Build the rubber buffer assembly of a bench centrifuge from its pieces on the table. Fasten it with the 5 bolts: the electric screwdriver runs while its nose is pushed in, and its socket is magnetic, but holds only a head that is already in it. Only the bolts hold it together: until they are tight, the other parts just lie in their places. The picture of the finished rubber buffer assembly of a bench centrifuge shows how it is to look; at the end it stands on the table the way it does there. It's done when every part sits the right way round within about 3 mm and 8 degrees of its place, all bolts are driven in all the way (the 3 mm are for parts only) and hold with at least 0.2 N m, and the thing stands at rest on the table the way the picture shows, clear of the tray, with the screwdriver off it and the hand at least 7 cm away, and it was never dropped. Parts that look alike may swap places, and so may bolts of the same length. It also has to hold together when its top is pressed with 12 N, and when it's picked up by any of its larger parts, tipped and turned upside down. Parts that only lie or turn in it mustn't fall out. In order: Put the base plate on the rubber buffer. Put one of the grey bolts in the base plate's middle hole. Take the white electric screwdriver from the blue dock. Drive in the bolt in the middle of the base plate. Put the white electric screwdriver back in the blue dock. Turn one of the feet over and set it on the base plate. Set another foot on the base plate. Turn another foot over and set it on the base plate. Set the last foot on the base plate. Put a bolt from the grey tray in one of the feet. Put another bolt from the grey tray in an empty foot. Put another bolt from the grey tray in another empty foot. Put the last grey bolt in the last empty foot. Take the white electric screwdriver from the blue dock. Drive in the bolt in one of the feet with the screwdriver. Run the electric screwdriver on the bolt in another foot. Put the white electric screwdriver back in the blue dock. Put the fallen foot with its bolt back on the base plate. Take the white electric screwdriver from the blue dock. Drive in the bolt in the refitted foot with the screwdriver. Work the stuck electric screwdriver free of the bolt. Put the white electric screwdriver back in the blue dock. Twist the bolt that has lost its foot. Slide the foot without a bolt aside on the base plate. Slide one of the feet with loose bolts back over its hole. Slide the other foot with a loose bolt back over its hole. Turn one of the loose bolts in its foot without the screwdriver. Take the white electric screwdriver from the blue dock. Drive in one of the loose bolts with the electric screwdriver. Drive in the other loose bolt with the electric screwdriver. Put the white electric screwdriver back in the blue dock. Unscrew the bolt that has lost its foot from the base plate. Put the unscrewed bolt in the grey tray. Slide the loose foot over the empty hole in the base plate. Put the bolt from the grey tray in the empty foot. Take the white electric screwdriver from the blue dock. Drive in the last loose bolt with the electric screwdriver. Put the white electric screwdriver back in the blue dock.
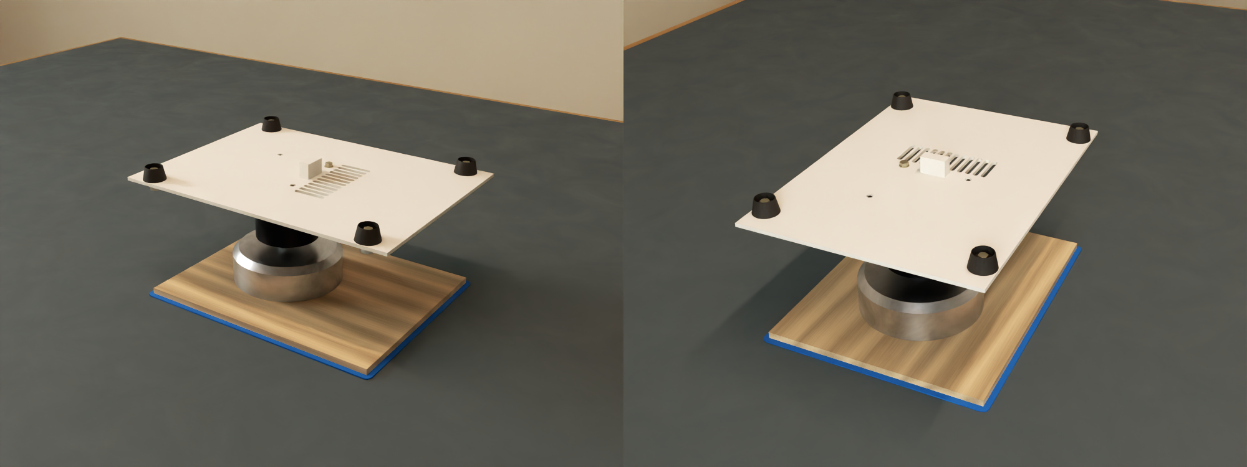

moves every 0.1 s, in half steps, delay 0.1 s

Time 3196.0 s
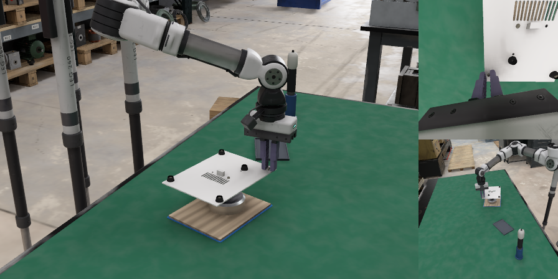C524 R531644530501600499410501544006e446557540

hold
R500500500500474500500
R502500501500430500500
R502500501500398500500
R502500501500388500500
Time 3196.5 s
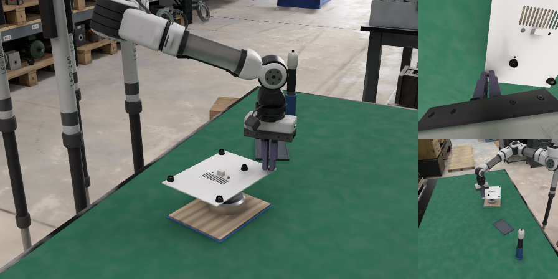C524 R531644530501600500401501516006e445558539

R502500501500386500500
R500500500500386500500
R500500500500386500500
R500500500500386500500
R500500500499386502500
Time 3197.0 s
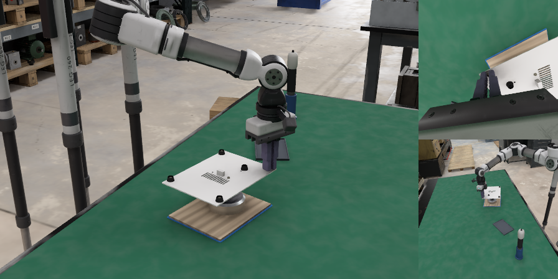C524 R531644530501600501432501427006e445560539

R500500500498386499500
R500500500498386499500
R500500500500388500500e496514499
R499500502499388502500
R500500500497386500500
